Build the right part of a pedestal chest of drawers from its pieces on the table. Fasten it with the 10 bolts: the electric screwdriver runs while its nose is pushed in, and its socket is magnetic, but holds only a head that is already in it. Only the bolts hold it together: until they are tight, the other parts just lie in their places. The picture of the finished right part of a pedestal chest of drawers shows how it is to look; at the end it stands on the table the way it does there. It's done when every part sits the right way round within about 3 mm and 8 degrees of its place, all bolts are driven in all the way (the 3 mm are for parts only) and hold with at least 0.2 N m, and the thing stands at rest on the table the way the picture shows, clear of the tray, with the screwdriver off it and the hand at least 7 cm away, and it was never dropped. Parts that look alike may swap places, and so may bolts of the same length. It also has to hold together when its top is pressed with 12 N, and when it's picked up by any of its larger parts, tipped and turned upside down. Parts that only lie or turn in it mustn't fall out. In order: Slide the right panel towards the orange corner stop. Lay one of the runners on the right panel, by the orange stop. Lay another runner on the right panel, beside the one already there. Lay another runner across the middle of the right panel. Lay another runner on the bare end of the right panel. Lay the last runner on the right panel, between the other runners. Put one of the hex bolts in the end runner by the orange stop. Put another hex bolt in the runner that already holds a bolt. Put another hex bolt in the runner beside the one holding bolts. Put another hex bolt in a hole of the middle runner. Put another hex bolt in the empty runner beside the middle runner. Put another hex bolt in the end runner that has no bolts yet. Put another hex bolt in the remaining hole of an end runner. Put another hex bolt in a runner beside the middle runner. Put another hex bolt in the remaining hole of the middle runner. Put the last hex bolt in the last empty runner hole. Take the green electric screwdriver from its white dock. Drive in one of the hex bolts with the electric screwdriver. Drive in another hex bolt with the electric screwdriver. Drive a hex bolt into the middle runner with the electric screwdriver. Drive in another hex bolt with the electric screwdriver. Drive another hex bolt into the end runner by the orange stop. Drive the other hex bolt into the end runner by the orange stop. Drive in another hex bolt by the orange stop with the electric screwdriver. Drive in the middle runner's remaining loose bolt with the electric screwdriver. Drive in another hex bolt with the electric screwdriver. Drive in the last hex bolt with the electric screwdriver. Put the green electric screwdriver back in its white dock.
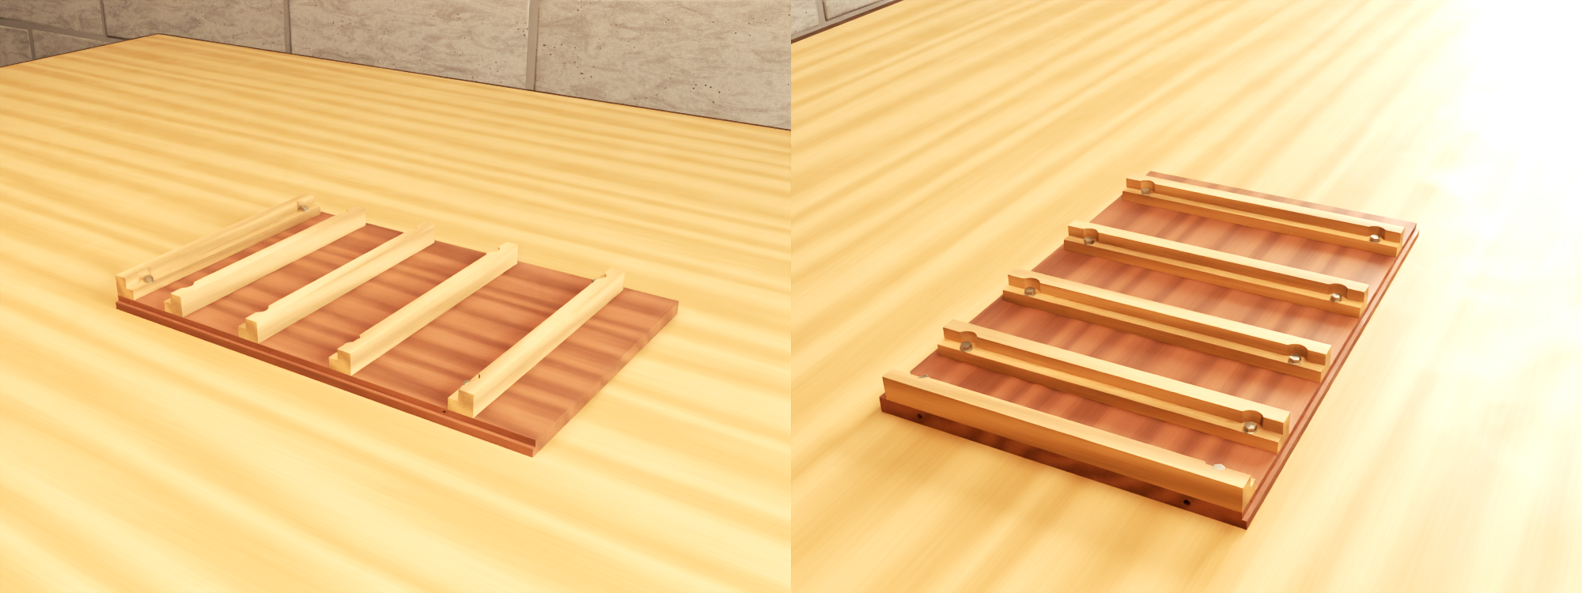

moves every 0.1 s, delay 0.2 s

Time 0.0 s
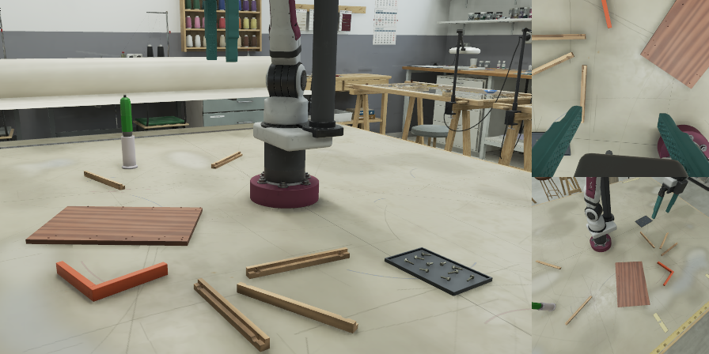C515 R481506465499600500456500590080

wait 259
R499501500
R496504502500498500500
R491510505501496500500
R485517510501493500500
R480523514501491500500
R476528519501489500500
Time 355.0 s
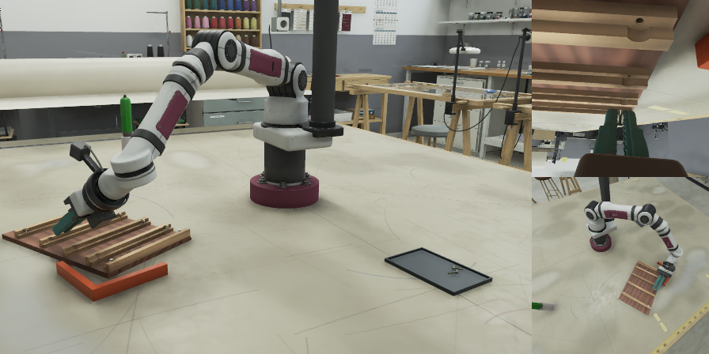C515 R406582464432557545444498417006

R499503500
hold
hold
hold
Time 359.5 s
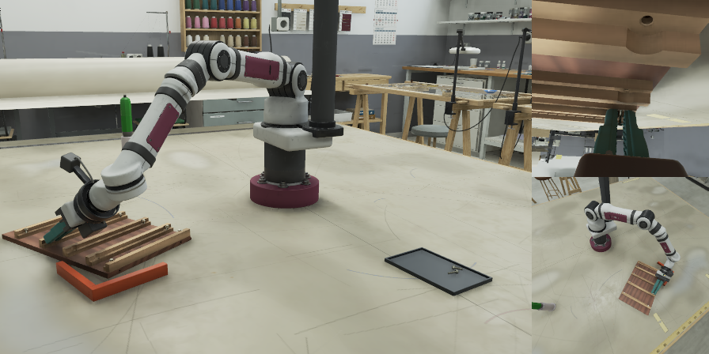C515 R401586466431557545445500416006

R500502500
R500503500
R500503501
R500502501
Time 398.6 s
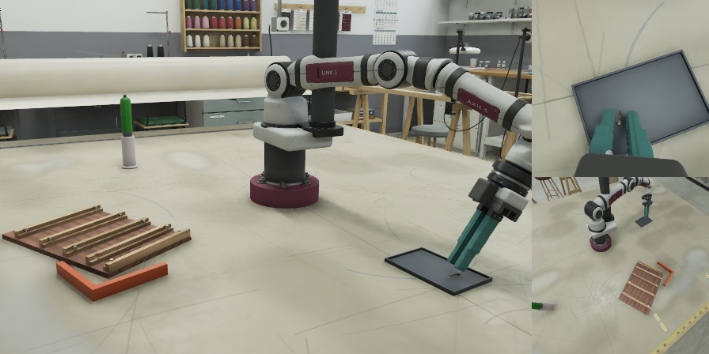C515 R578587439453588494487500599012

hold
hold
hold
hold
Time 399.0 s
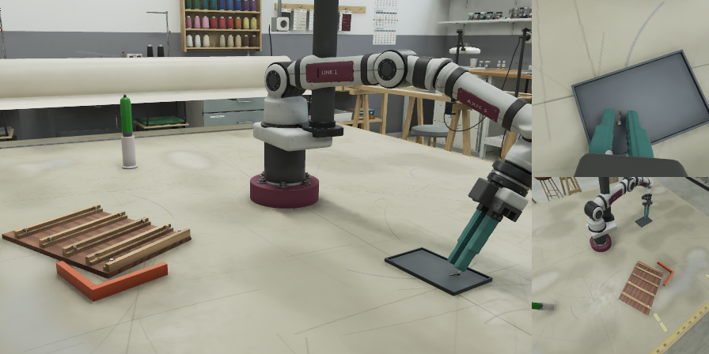C515 R578587439453588494487500599012

hold
hold
hold
hold
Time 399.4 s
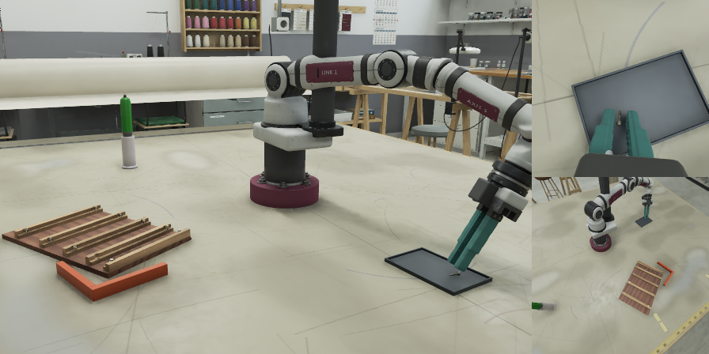C515 R578587439453588494487500599012

R501502499
R501505499
R500507500500501500500
R500507501
R500505500
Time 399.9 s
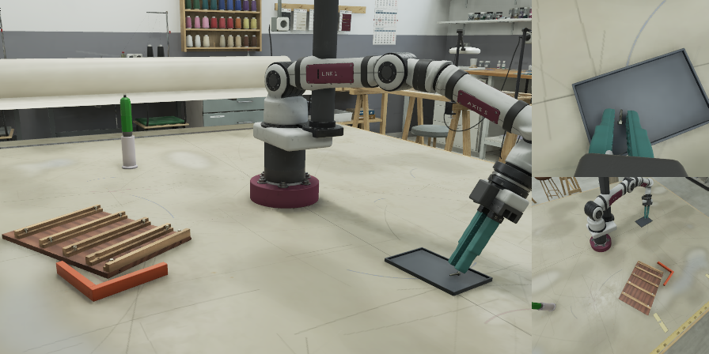C515 R578588439453588494487500599012

hold
hold
R500500500500500500488
hold
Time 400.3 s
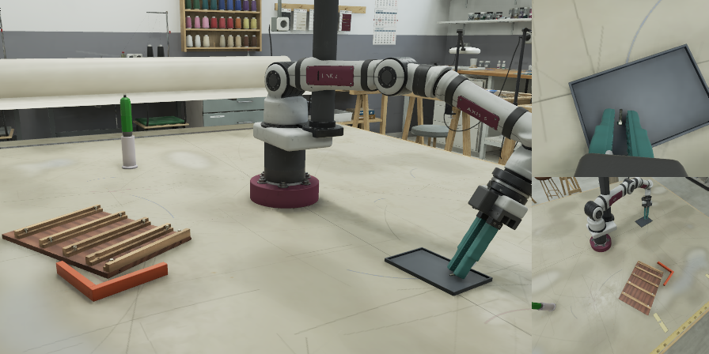C515 R578590439453588494488500599012

hold
hold
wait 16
R500497500
R500493501
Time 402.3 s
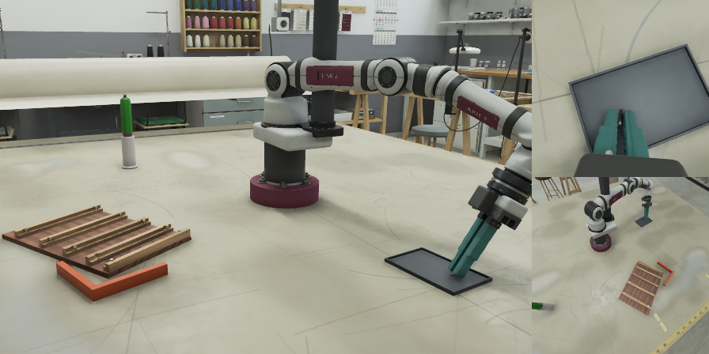C515 R578590439453588494488500599006

R497488501501499500500
R492484500503497501500
R482484500506493502500
R471486500510489502500
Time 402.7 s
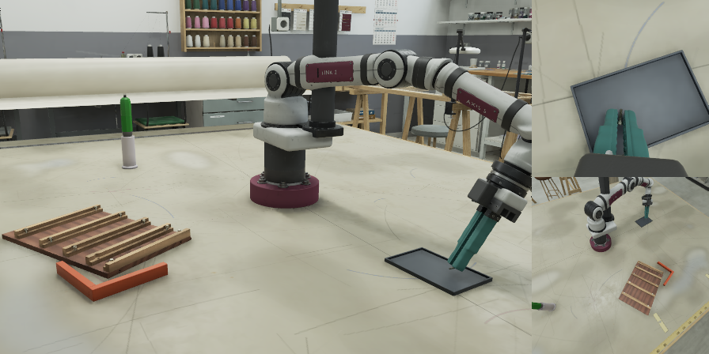C515 R577585439453588495486498599006

R459491502514485503500
R449496504517481503500
R446498505518480503500
R447497505519480503500
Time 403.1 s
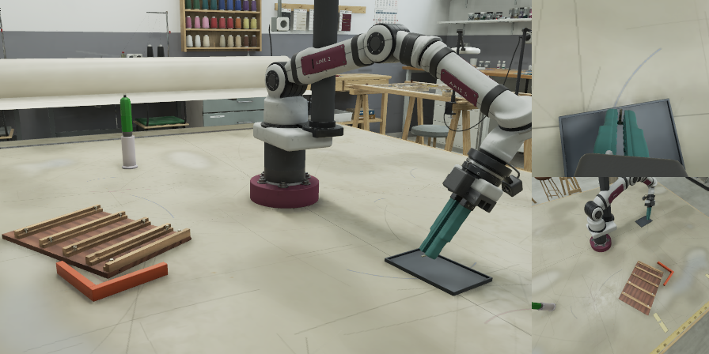C515 R563582439451587500468483593006

R447497504520480503500
R445498503520480502500
R446496503520480501500
R447494503520480501500
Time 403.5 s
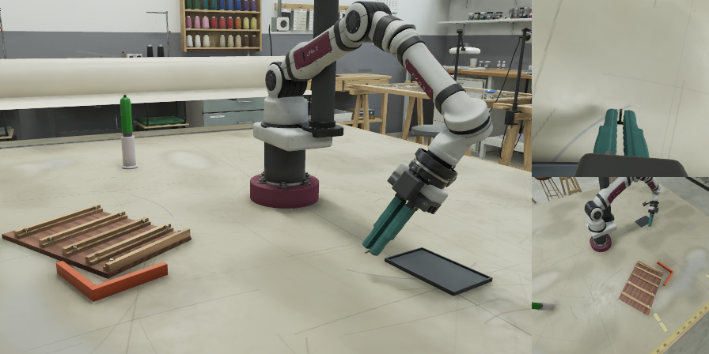C515 R540581441448585508443458571006

R447496504520481501500
R447498505520481500500
R446500504520481499500
R445501502520481499500
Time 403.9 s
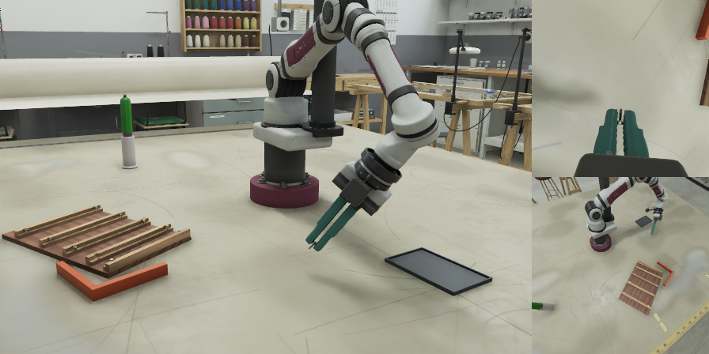C515 R517579443444581517427442536006

R445501502521481498500
R446499502521481498500
R446498502521482497500
R447498502521482497500
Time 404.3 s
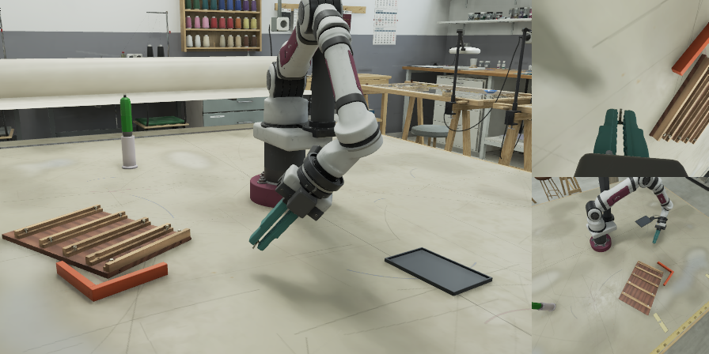C515 R490579444440576526420441490006

R447500502521482496500
R446501503521482496500
R446501503522483496500
R446500501522483495500
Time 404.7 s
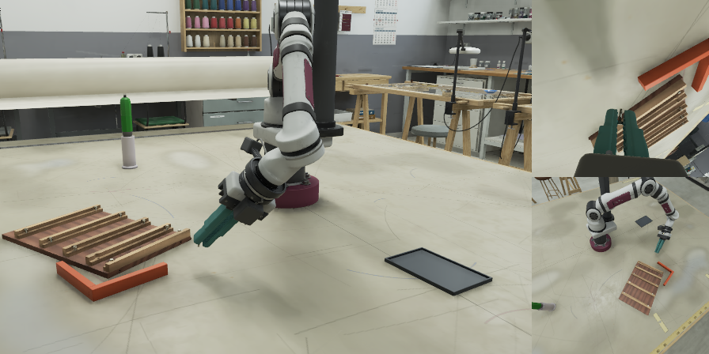C515 R467579445437570534424455453006

R446500499521484494500
R447501498521484494500
R453503500519486495500
R462506502515489496500
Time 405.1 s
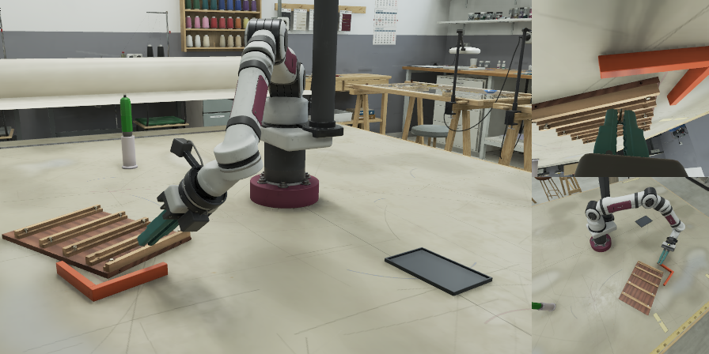C515 R446579445436565540434479428006

R473510502510492497500
R484513501506495499500
R492511501503498500500
R496507501
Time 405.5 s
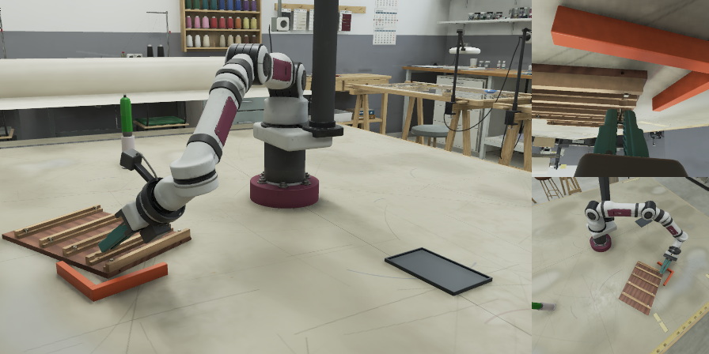C515 R432582446434560544444499417006

R499504500
hold
hold
hold
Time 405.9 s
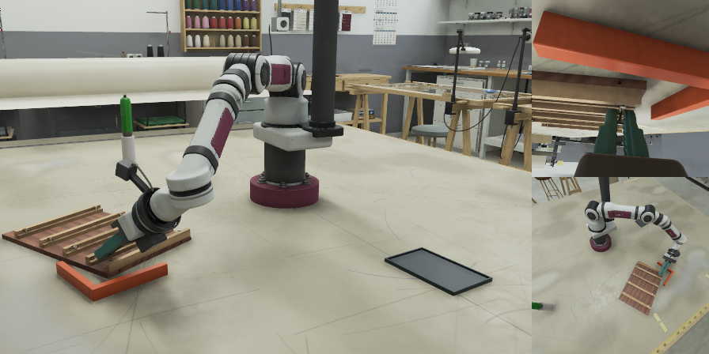C515 R431585446433560544445500417006

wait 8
R499500500
R498500501
R497500502
R496500503
R496500503
R497500503
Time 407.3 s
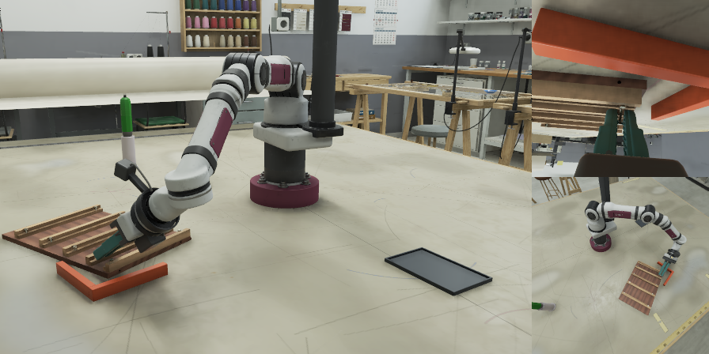C515 R430585446433560544445500417006

R499501502
R500501501
R500502500
R500502500
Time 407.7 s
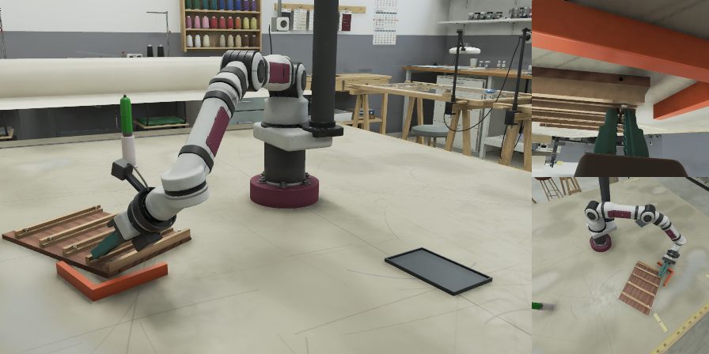C515 R429585447433560544445500417006

hold
R500501500
R500502499
R500502499
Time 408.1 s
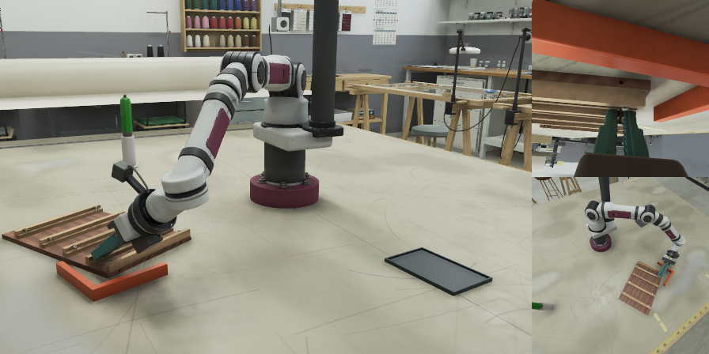C515 R429586448433560544445500417006

R500502500
hold
hold
hold
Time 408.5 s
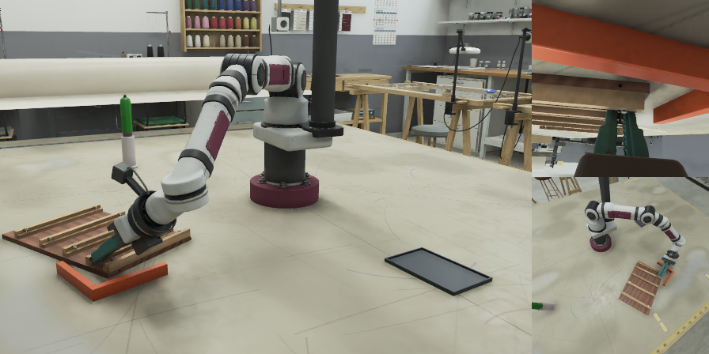C515 R429587447433560544445500417006

hold
hold
hold
hold
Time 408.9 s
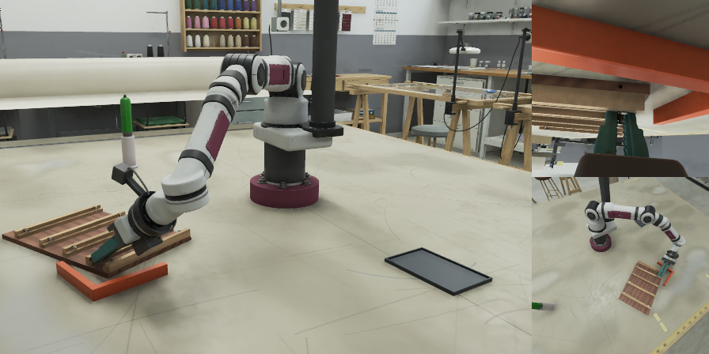C515 R429587447433560544445500417006

hold
hold
hold
hold
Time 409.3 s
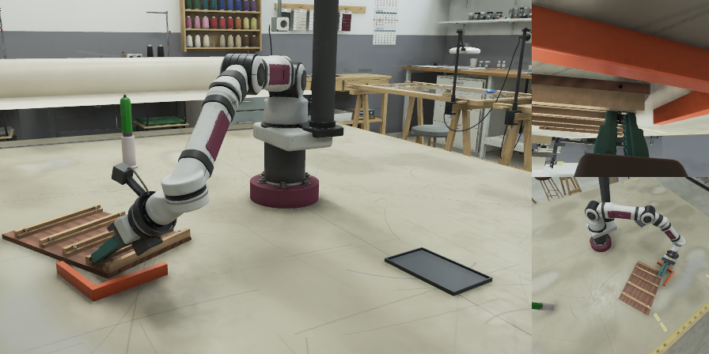C515 R429587447433560544445500417006

hold
hold
hold
hold
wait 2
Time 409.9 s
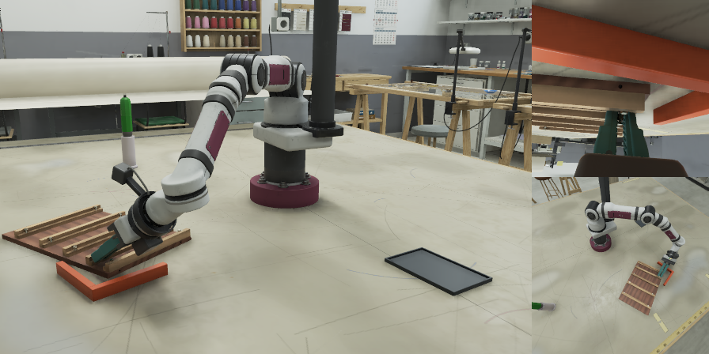C515 R429587447433560544445500417006

hold
hold
hold
hold
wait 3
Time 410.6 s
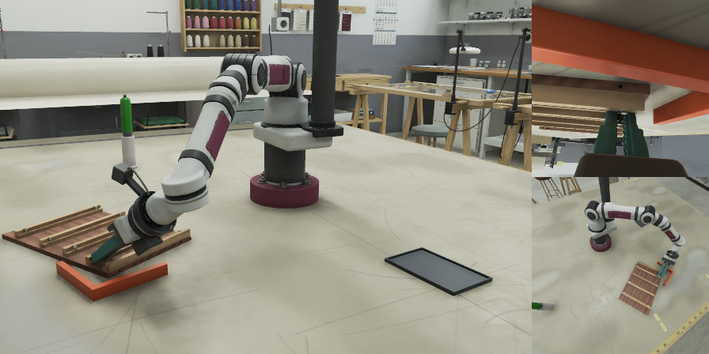C515 R429587447433560544445500417006

hold
hold
hold
hold
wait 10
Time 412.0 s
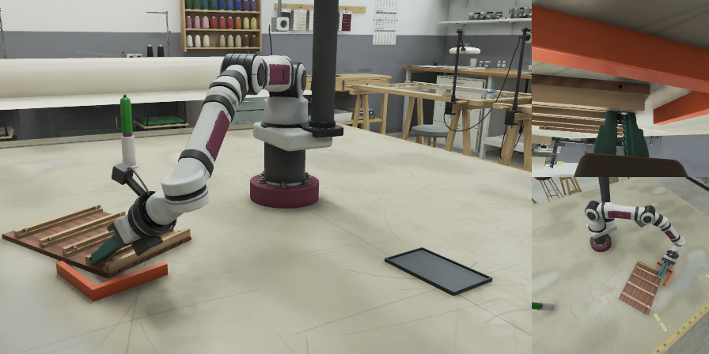C515 R429587447433560544445500417006

hold
hold
hold
hold
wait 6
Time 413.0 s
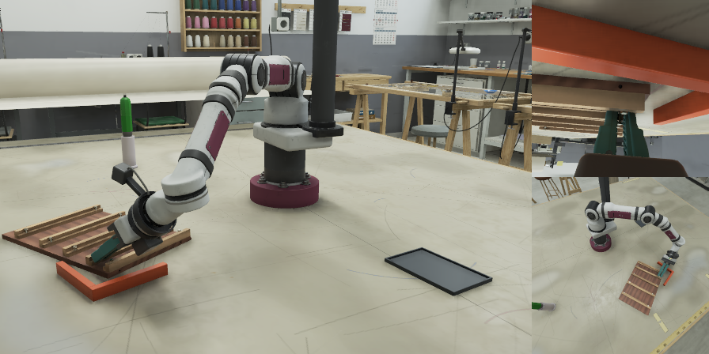C515 R429587447433560544445500417006

hold
hold
hold
hold
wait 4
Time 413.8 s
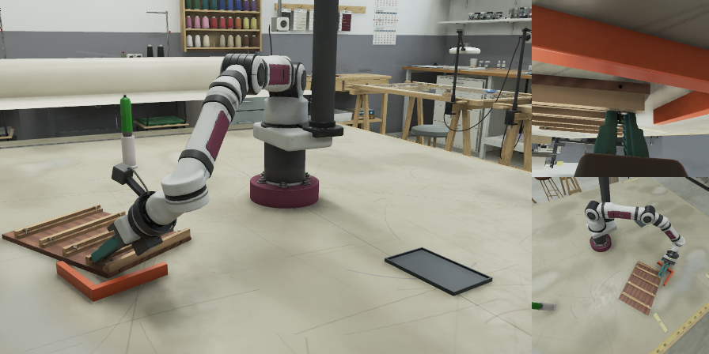C515 R429587447433560544445500417006

hold
hold
hold
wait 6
R500500499500500500514
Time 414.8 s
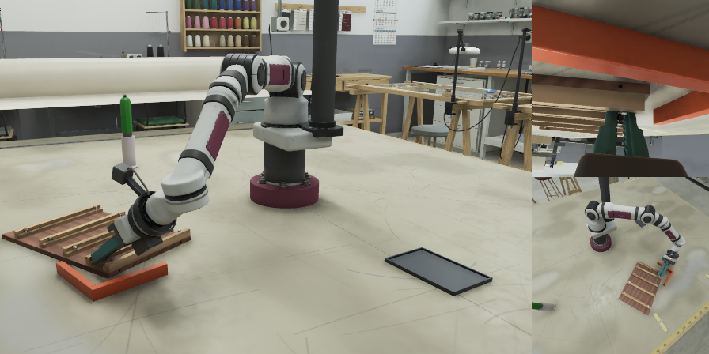C515 R429587447433560544445500417006

R500500499500500500506
hold
R500500500
R500498500
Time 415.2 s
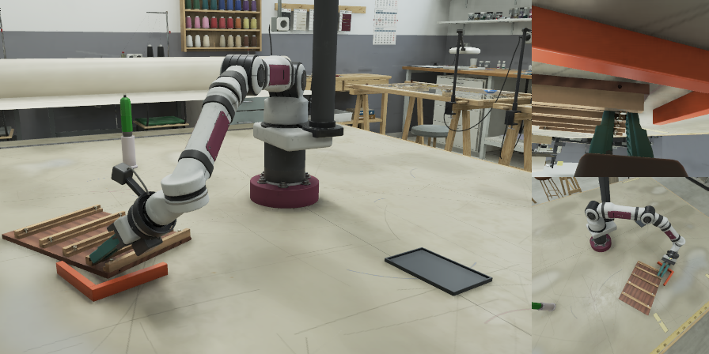C515 R429587447433560544445500417012

R500495500
R500490503
R500485507500501499500
R498482515500504498540
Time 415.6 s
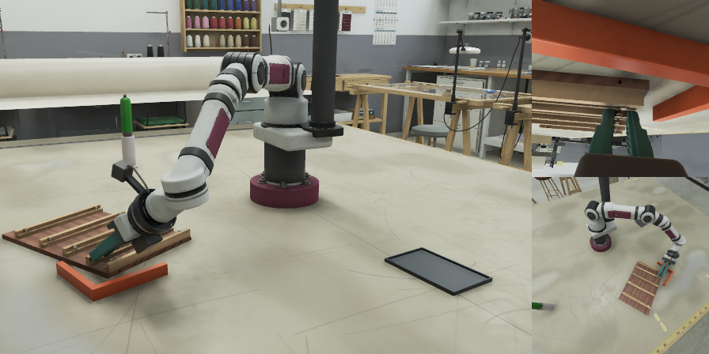C515 R429585447433560544445500417012

R497482525499508497540
R496484537498512496540
R495486548497515495500
R494487553496518495500
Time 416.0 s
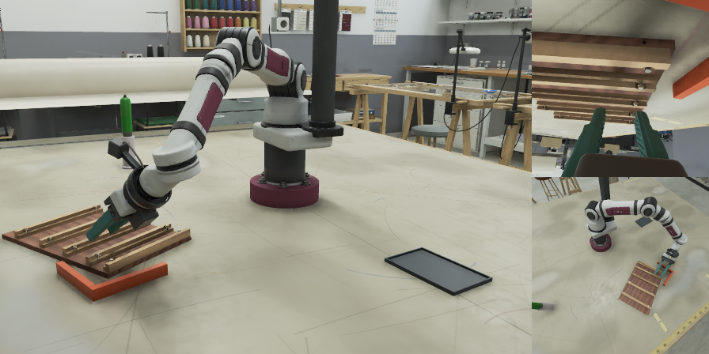C515 R428578456439563548439500421038

R495487553494520496500
R496487552493522497500
R496487553493523498500
R496488553492525499500
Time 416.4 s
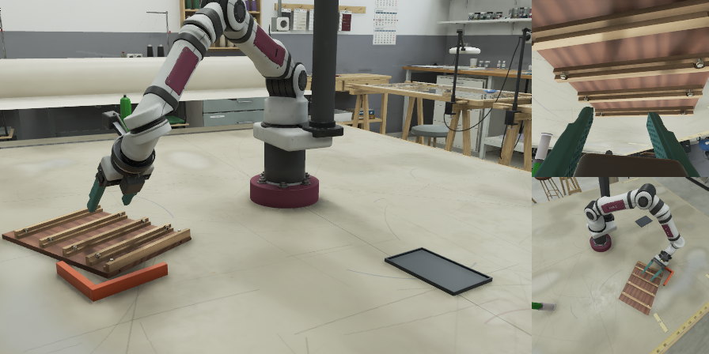C515 R425572478457571556420499440056

R498488552492526500500
R499487551491527501500
R500486551491528502500
R500486551491529503500
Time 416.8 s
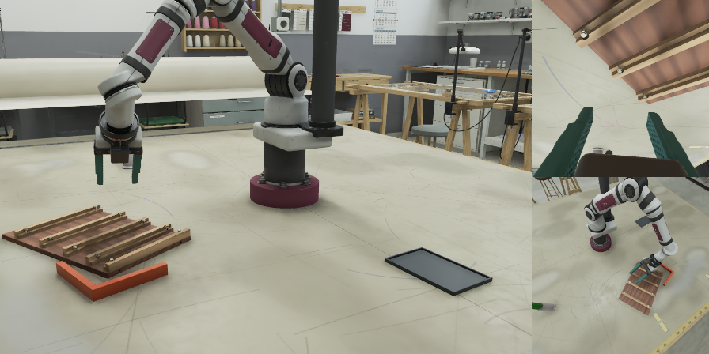C515 R423566504481580557403493478057

R498487549491530504500
R497488549491531505500
R498487550491532507500
R498487551491533508500
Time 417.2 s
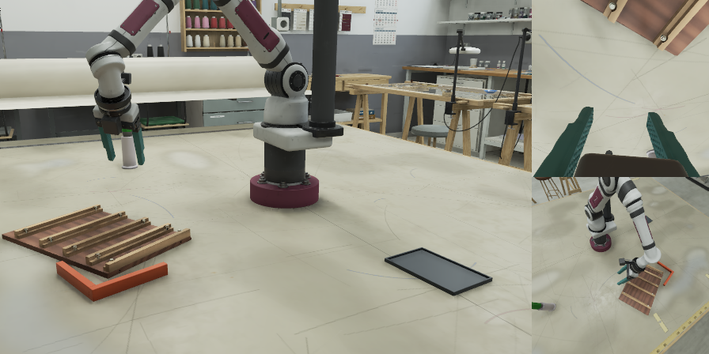C515 R423561523498587549402488517057

R497487551492534509500
R497488551492534510500
R497488552493533510500
R498487551494533511500
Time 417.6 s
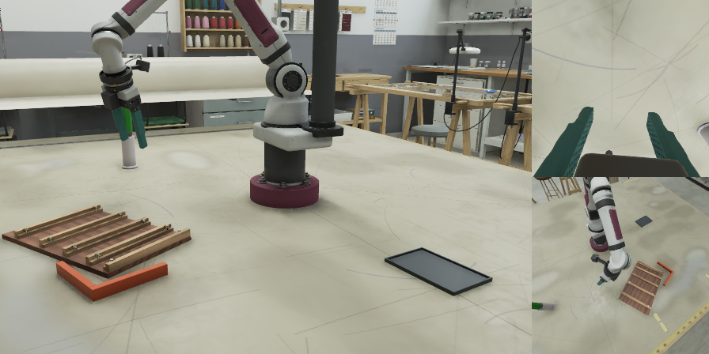C515 R422556545508594533425483564057

R499487548494534512500
R499487548495534512500
R499488550496533512500
R498488553496533513500
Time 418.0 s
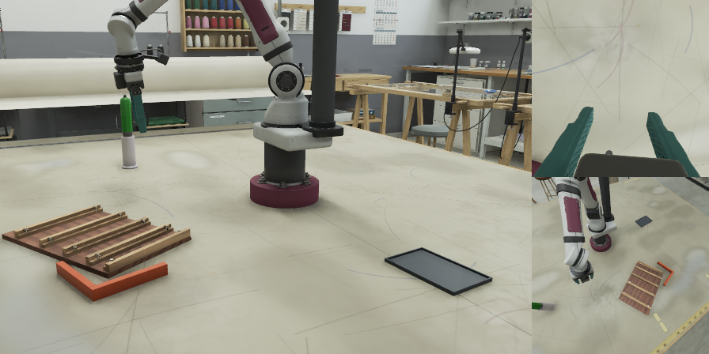C515 R421550569504598517475484595057

R498487555497532513500
R497489555497531513500
R495491553498530513500
R491494549499526511500
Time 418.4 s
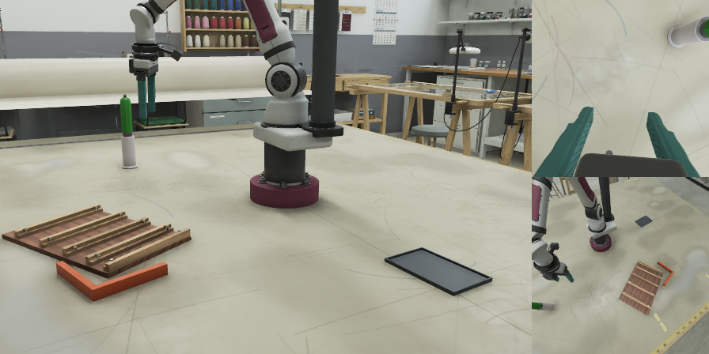C515 R420545592491599511524492597057

R486496544500520509500
R481501537500513507500
R476506530501507504500
R474508524501503502500
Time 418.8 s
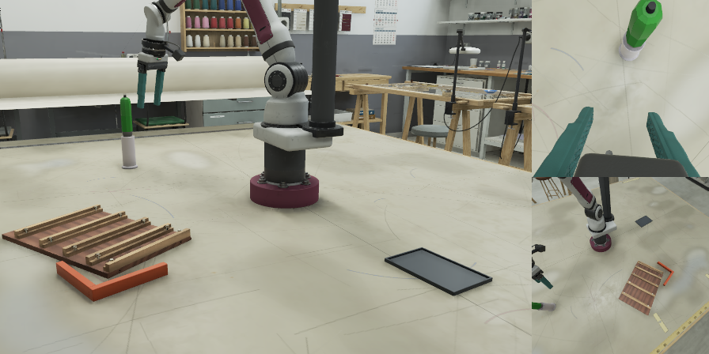C515 R416543608482598512551499586056

R476509517
R481508512
R486505509
R491502506
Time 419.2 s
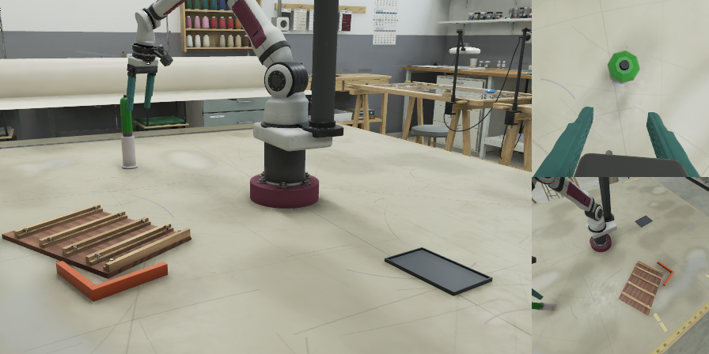C515 R406546617481597512555500584056

hold
hold
hold
hold
hold
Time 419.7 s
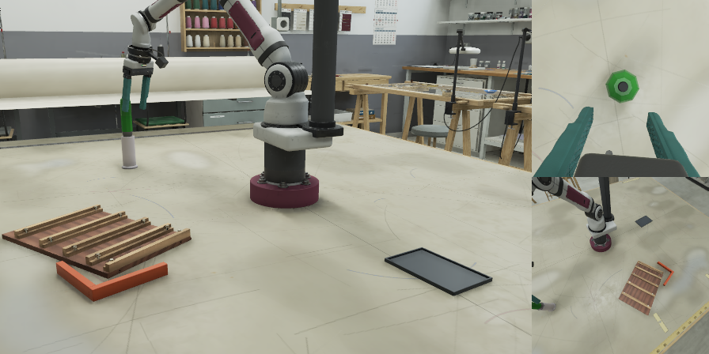C515 R402547619480597513555500584056

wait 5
R499501500500499500500
R498503501500498500500
R497506503500495500500
R494510504500491500500
R491513504500487500500
